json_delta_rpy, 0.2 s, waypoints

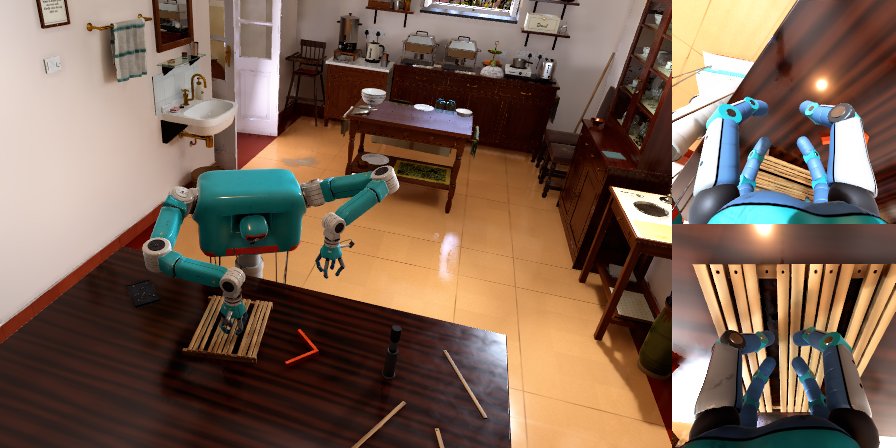R 510 -116 836, -4 1 -100, -91 -42 3, 32, tips 0 -23 123, 22 0 123, 0 22 123, -23 0 123. L 350 269 931, 0 0 -100, 57 82 0, 50, tips 0 32 124, 32 0 123, 0 -32 123, -32 0 123. Base. Camera 1917 -233 2069, -83 27 -49, 26 96 8

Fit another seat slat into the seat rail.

{"right": {"position": {"x": -0.5, "y": 0.3, "z": 2.5}, "rotation": {"roll": 0.0, "pitch": 0.6, "yaw": -0.3}, "grip": 0.27, "thumb": {"thumb_x": 0.0, "thumb_y": -0.2, "thumb_z": 0.1}, "index": {"index_x": 0.5, "index_y": 0.0, "index_z": 0.1}, "middle": {"middle_x": 0.0, "middle_y": 1.2, "middle_z": 0.6}, "ring": {"ring_x": -0.3, "ring_y": 0.0, "ring_z": 0.1}}, "left": {"position": {"x": 0.0, "y": 0.1, "z": -0.1}, "thumb": {"thumb_x": 0.0, "thumb_y": 0.1, "thumb_z": 0.0}, "index": {"index_x": 0.1, "index_y": 0.0, "index_z": -0.1}, "middle": {"middle_x": 0.0, "middle_y": -0.1, "middle_z": -0.1}, "ring": {"ring_x": -0.1, "ring_y": 0.0, "ring_z": -0.1}}, "base": {"forward": -0.2, "left": 0.0, "turn_left": 0.0}}
